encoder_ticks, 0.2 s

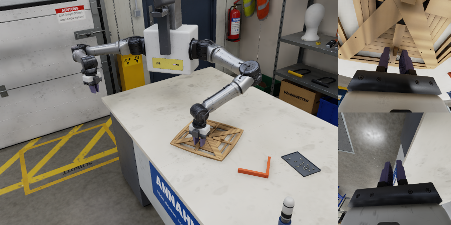R joints 77 71 -74 125 -91 96 -22, 409 -339 199, 0 0 -100, -97 25 0, 13. L joints 86 56 -111 101 83 -67 -144, 501 333 34, 0 0 -100, 19 98 0, 27. Torso joints 264. Base. Camera 1607 679 896, -78 -36 -51, -38 92 -6
2929,2857,1211,3465,1014,3139,1793,13,3031,2685,789,3194,2994,1284,405,27,264,0,0,2048

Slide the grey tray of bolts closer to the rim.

2929,2857,1211,3465,1014,3139,1793,13,3050,2678,804,3184,3014,1258,395,27,264,0,0,2048
